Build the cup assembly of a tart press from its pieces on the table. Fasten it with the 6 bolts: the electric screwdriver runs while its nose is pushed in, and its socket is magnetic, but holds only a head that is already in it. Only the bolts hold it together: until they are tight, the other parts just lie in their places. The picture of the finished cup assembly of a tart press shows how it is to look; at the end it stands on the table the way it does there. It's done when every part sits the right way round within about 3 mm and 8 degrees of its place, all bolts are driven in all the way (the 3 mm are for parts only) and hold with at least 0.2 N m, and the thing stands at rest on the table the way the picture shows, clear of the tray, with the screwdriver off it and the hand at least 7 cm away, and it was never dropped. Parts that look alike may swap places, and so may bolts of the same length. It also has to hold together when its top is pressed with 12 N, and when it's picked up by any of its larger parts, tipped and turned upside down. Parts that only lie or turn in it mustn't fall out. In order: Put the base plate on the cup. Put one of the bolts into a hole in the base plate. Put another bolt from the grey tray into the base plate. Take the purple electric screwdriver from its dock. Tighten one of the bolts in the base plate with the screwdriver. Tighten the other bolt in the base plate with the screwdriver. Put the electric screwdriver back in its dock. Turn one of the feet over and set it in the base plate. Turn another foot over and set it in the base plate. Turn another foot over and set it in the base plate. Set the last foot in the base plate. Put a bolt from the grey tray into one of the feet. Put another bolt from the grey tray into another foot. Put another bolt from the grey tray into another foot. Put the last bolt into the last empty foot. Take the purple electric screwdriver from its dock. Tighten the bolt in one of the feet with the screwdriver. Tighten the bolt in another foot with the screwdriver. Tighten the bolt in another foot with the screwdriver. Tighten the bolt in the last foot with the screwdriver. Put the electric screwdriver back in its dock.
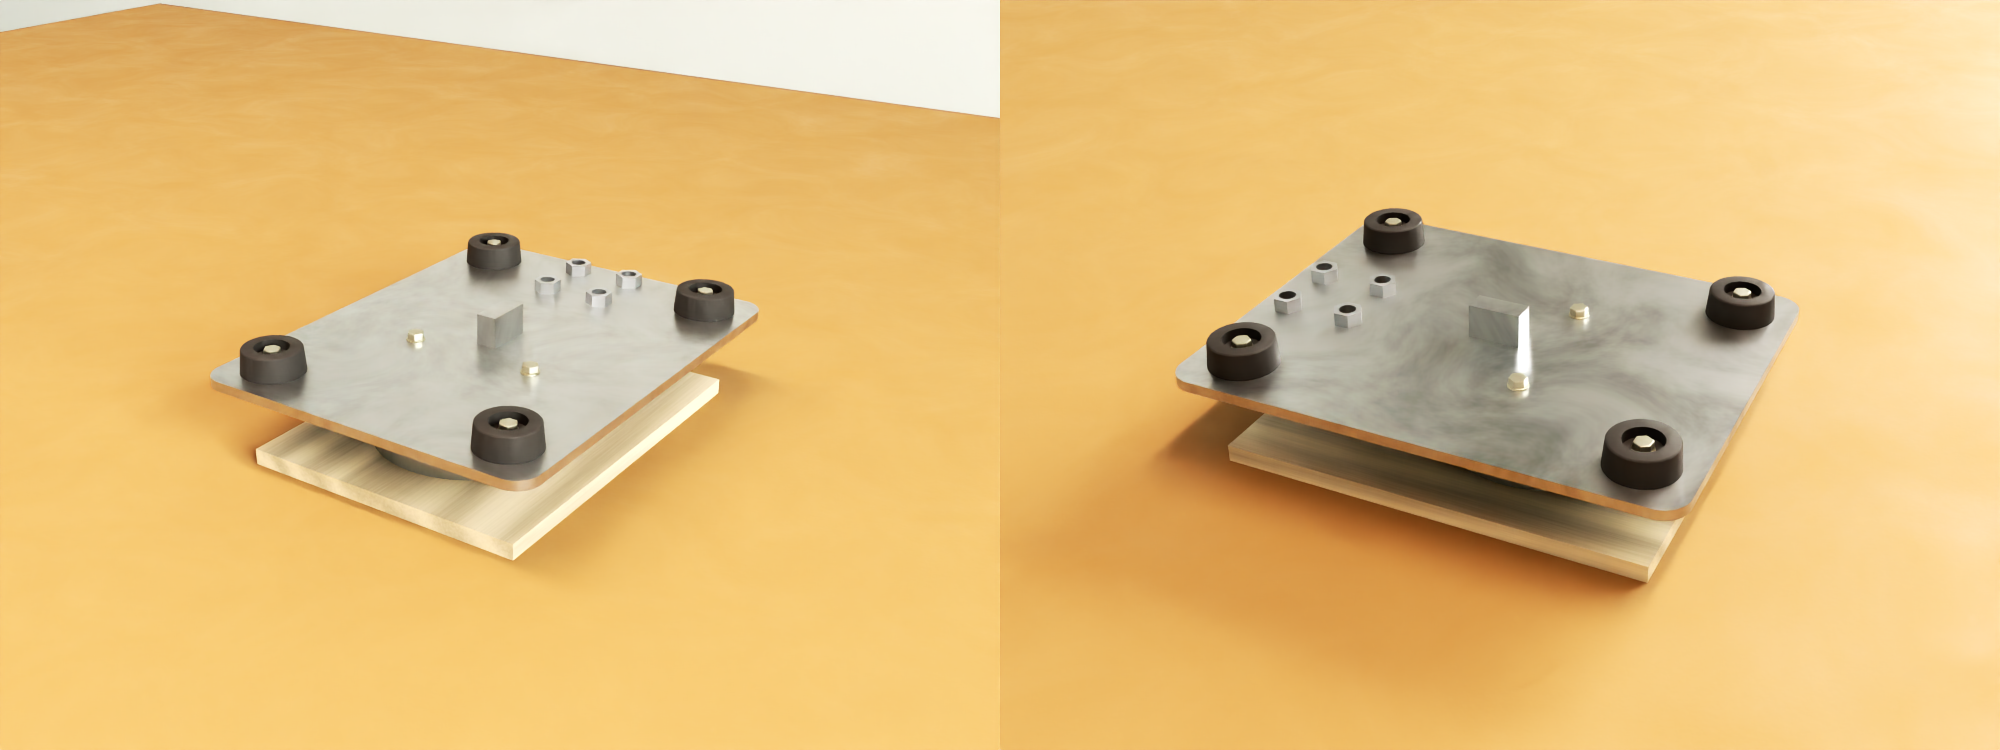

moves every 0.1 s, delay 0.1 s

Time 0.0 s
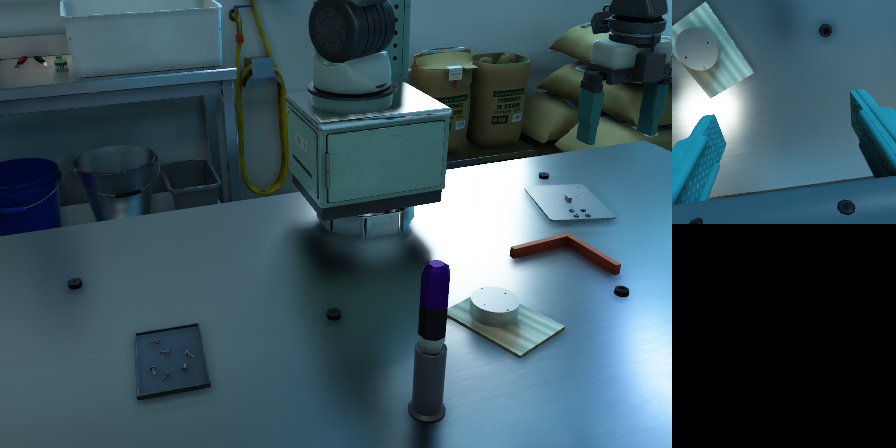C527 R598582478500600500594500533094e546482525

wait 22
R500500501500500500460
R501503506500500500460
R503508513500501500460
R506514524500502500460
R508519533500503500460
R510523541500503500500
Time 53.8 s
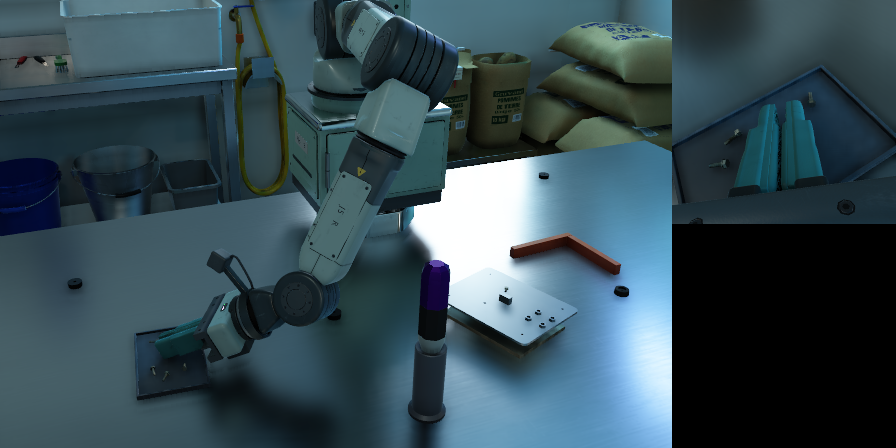C527 R437649449411544513515500599006e523555469

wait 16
R500500500
R500497500
R502493500500500499500
R505491501500500498500
R512490502499500495500
R523486504499499491500
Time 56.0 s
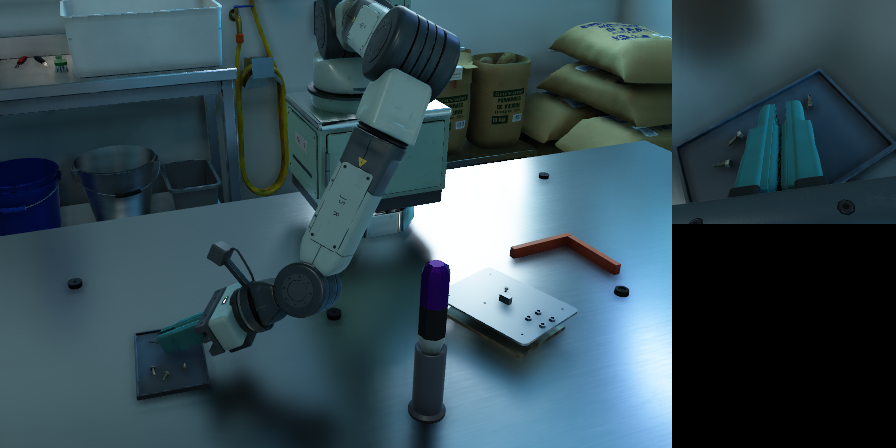C527 R439646449413547513515500599006e524549470

R535485505499499487500
R547489508498499484500
R554494510498499482500
R558496510498499481500
R559496510498499480500
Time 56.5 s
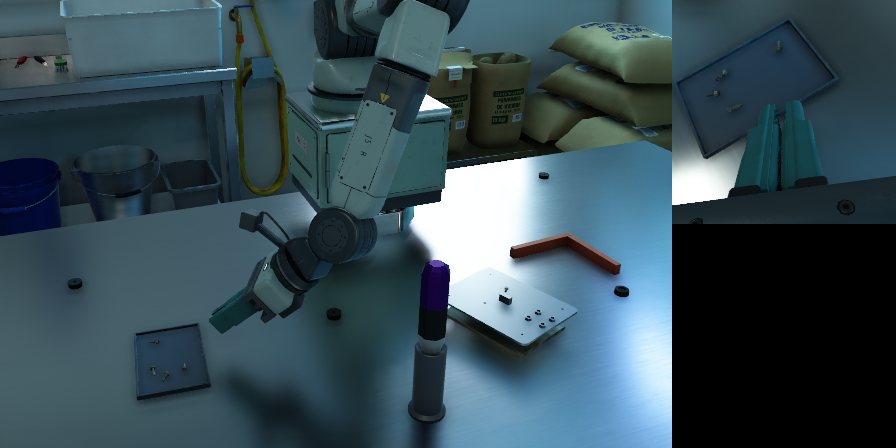C527 R463641453428569508512501599006e528527476

R558498510499499480500
R559498510499499480500
R559499509499499481500
R559499509498499481500
R558499510499499481500
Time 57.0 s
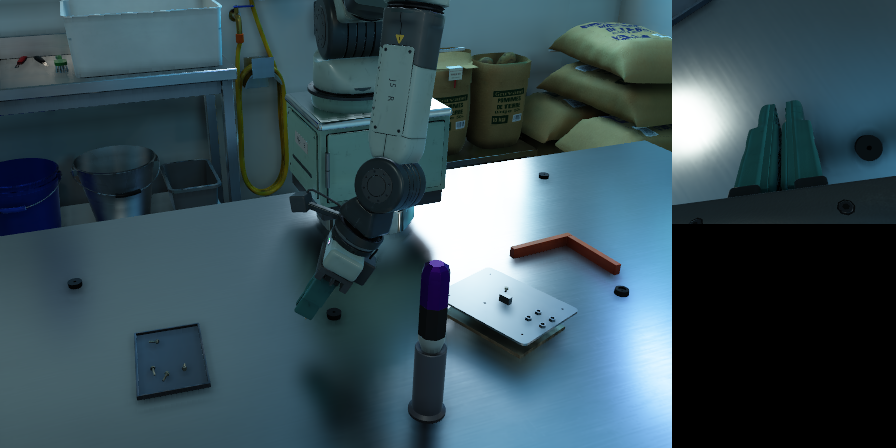C527 R493640457455589504509500600006e525511483

R559498510499499481500
R559498510499499480500
R558498510499499480500
R560498511499499480500
R559497510499499481500
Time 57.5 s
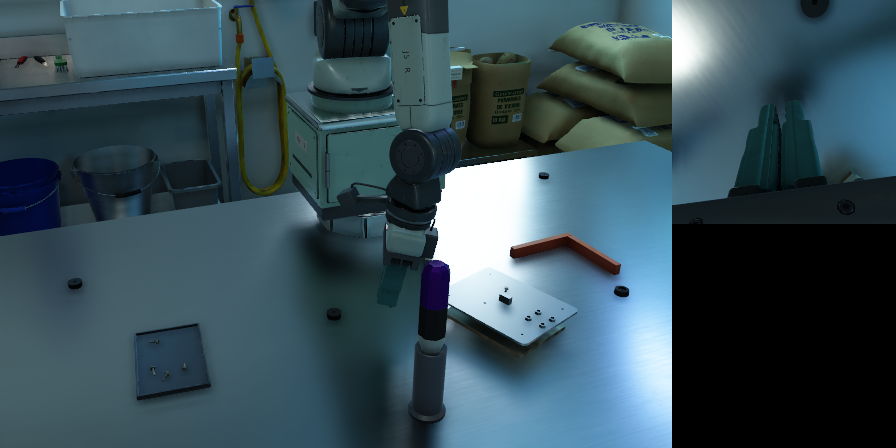C527 R523638462487599501507500600006e519503487

R560497510500499480500
R558497509500499481500
R554497509500499482500
R544497508499499485500
R531498505500500489500
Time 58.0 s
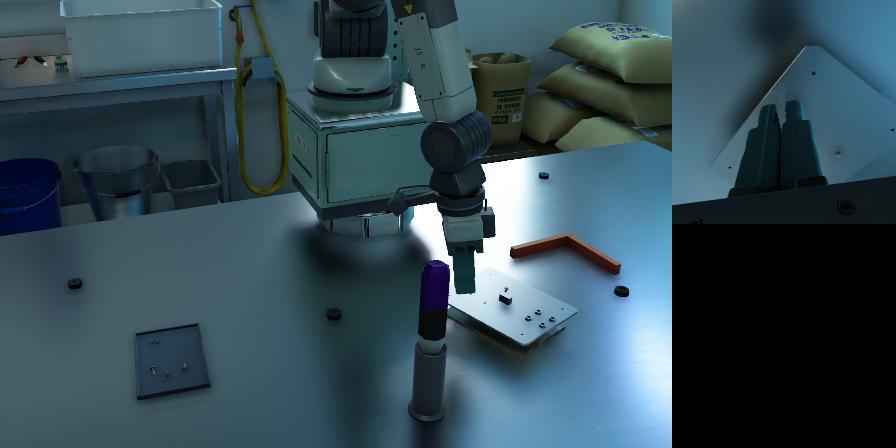C527 R551637466518598499505500600006e514504486

R519499503500500493500
R509500501
hold
hold
hold
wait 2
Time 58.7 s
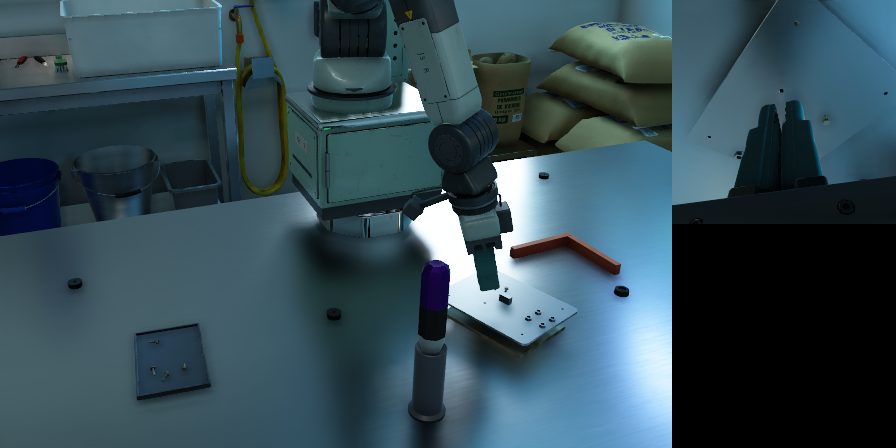C527 R556636467523597499505500600006e513505485

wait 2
R499500500
R495504500
R491509500
R491513501
R494512500
R497508500
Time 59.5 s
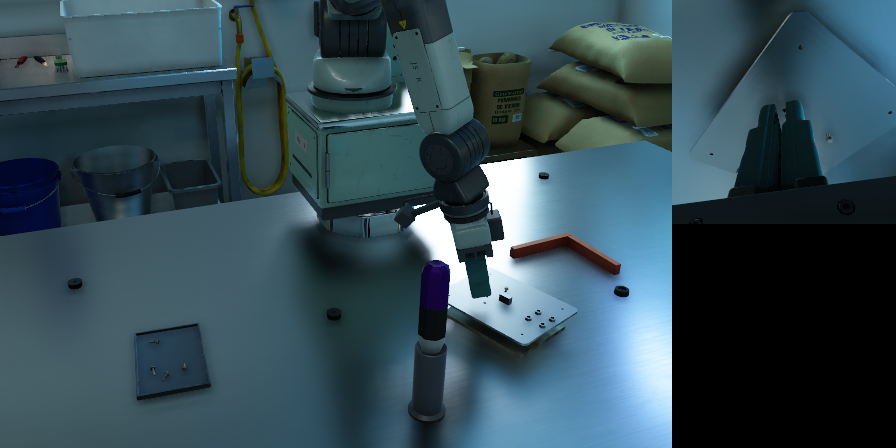C527 R552641467524597499505500600006e512508483

hold
hold
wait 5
R500501500
R500502500
hold
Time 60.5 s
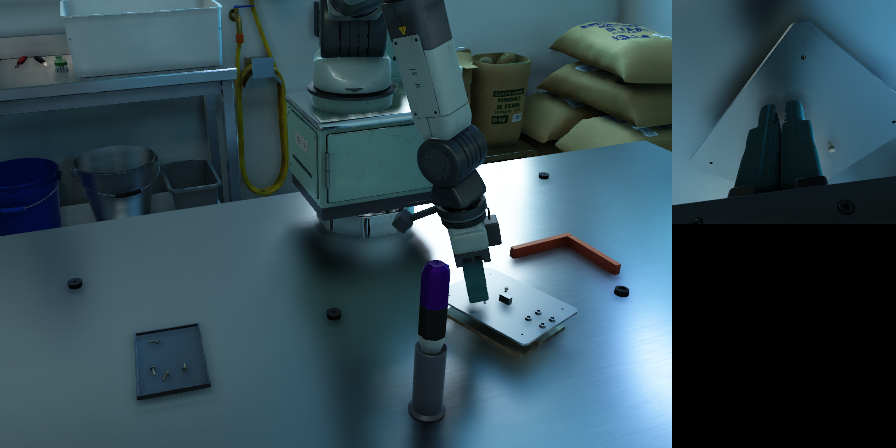C527 R552642467523597499505500600006e513509482

R500502500
R500502500
R500502500
hold
R500502500
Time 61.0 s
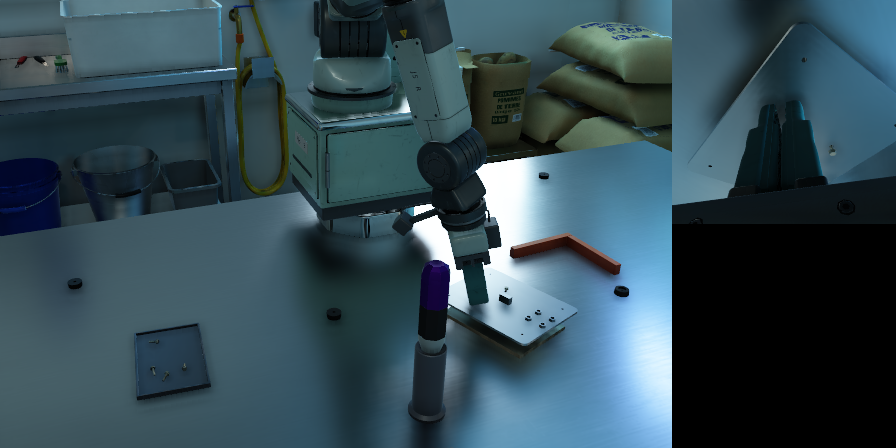C527 R552643467524597499505500600006e513509482

hold
R500502500
hold
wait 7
R500500500500500500514
R500500500500500500513
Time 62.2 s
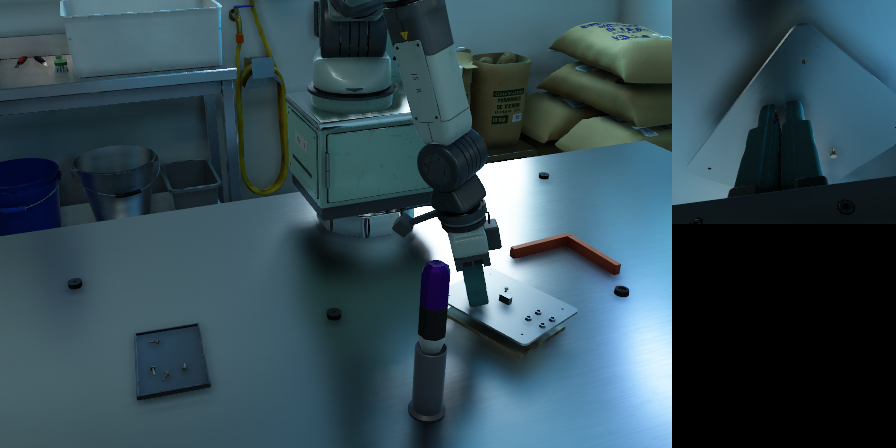C527 R552643467523597499505500600006e513510482

hold
hold
hold
hold
hold
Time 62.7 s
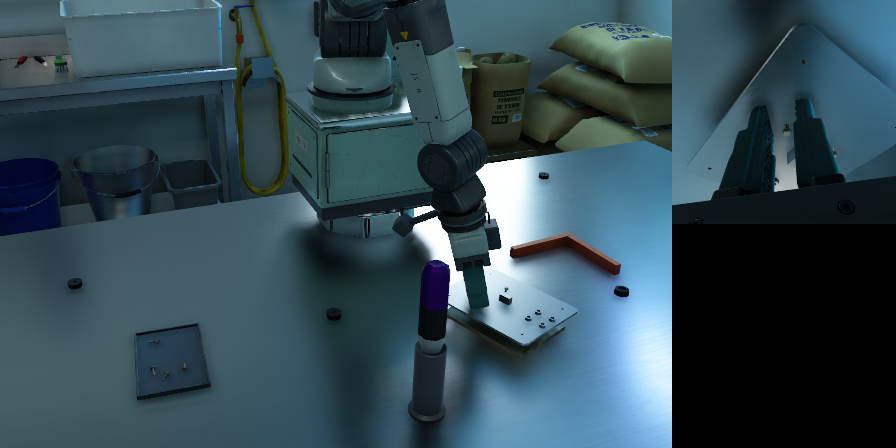C527 R552643467523597499505500600019e513510482

hold
hold
hold
hold
hold
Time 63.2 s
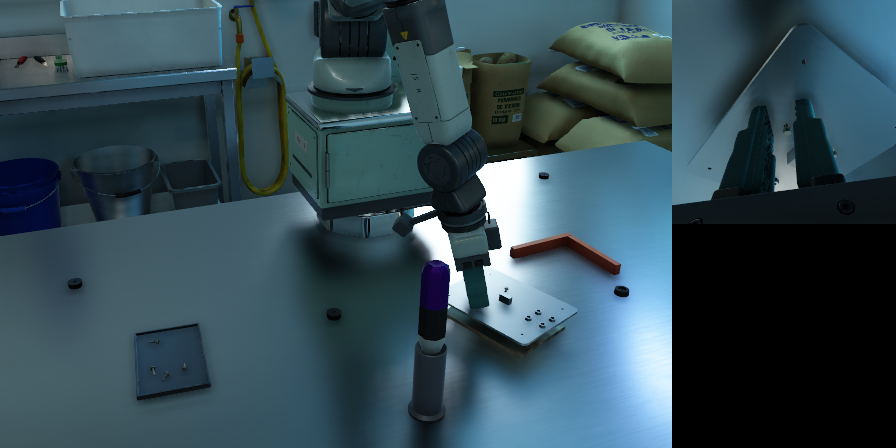C527 R552643467523597499505500600019e513510482

hold
hold
hold
hold
hold
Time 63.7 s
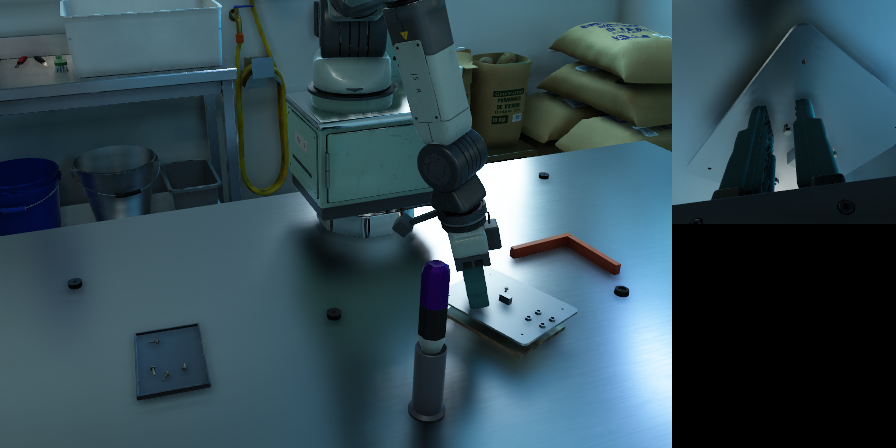C527 R552643467523597499505500600019e513510482

hold
hold
hold
hold
hold
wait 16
